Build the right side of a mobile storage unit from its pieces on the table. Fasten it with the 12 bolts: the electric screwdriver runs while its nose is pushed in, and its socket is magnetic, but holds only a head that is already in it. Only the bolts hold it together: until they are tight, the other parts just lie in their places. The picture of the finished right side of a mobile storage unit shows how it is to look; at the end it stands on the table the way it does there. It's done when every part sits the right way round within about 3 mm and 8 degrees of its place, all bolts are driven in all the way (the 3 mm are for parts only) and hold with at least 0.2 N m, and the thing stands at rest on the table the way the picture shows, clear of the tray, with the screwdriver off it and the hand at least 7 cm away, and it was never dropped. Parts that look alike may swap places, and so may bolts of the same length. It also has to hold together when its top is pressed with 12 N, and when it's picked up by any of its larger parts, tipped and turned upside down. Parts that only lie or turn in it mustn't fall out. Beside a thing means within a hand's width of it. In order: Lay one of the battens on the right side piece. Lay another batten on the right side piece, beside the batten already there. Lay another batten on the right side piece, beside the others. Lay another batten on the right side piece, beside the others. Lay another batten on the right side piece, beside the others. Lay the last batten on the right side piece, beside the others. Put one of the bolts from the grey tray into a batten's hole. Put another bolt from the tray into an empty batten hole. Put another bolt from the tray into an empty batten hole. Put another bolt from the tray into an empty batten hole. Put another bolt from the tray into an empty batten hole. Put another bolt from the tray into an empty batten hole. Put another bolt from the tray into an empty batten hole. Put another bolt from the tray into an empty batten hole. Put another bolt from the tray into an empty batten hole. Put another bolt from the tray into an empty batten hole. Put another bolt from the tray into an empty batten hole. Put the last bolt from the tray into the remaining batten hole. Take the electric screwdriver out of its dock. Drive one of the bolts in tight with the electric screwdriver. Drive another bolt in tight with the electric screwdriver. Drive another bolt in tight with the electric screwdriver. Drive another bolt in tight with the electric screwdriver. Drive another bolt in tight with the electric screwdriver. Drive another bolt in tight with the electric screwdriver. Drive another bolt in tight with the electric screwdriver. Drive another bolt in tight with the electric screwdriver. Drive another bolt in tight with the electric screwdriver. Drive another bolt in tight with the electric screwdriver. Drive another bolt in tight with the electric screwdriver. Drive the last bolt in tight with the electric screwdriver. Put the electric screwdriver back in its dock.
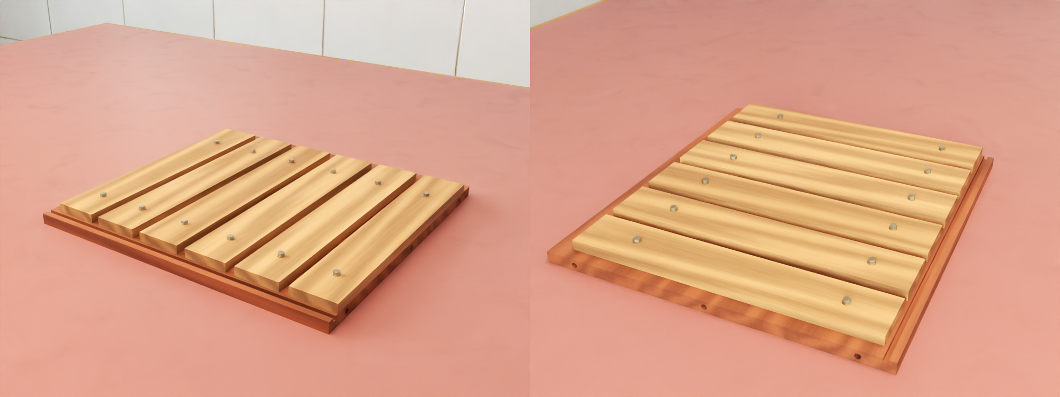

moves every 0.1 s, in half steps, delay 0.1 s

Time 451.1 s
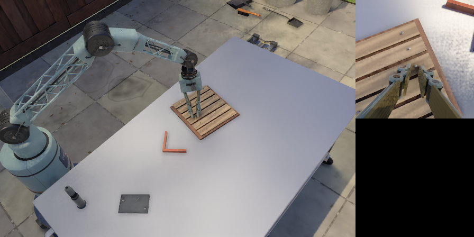C551 R491842531503596471400501492013e392695528

R491482482504500501500
R482474459506500500500
R473478435513500502500
R466486416520500503510
R459490401524500504500
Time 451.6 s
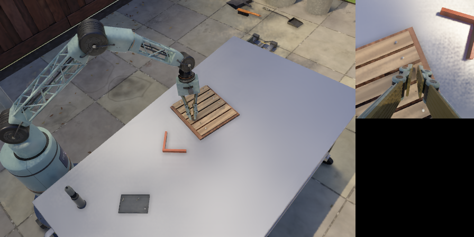C551 R487838522503597477400501491012e389688521

R456492396528500502500
R456492396528502502500
R458494398528502504500
R459498399531500506500
R458500396531500506500
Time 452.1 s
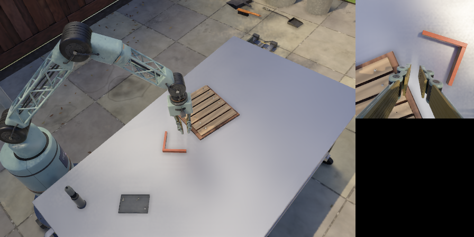C551 R475837496502600499400502492022e383674496

R455500394531500506500
R454500397530500504500
R456500398532500503500
R457502400533500505500
R457504400533498505500
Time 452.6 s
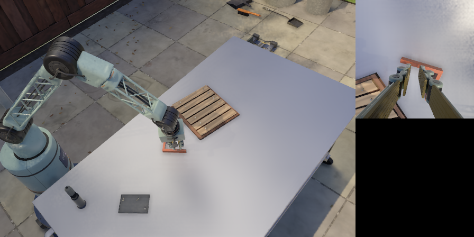C551 R464838471500597526400502492022e379670468

R455506401533498505500
R454504399533500505500
R456502396533500505500
R454500397533500505500
R454500397532498503500
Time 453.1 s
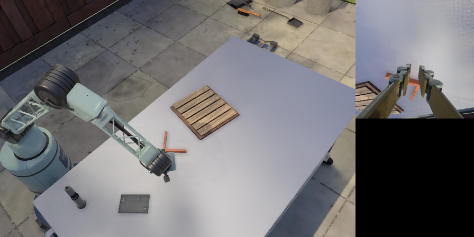C551 R452838445497586552400502492022e377677438

R455502394530498504500
R457504392531498506500
R457508392531500506500
R455512394530500504500
R453510395530498504500
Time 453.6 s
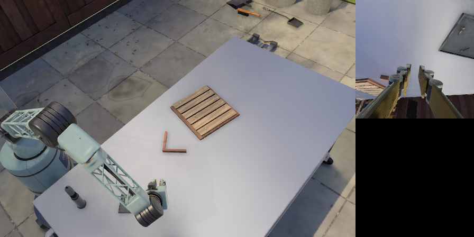C551 R440839419496569572400502492022e374691409

R455510394528498504500
R454510399528498504500
R456510404526498503500
R458510410522498504500
R462512419520498503500
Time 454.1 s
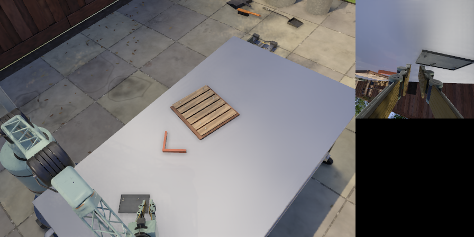C551 R429841394494551586400503492022e369713383

R472520439516500504500
R483524461511500503500
R491516484507498502500
hold
hold
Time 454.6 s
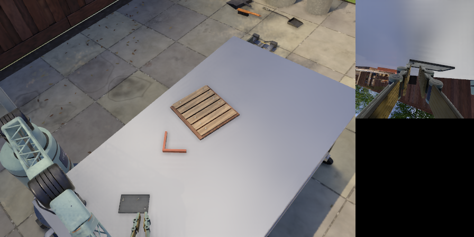C551 R423844382493541591400502492022e366729371

hold
hold
hold
hold
hold
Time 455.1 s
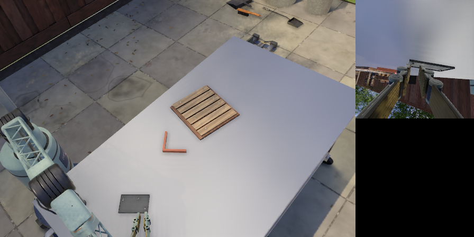C551 R423844382493542591400502491022e366729371

hold
hold
hold
hold
hold
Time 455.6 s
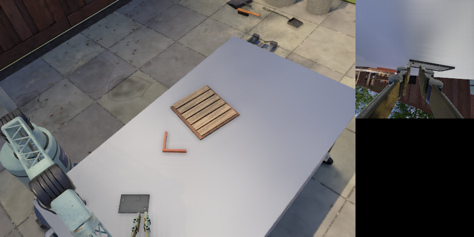C551 R423844382493542591400502491022e366729371

hold
hold
hold
hold
hold
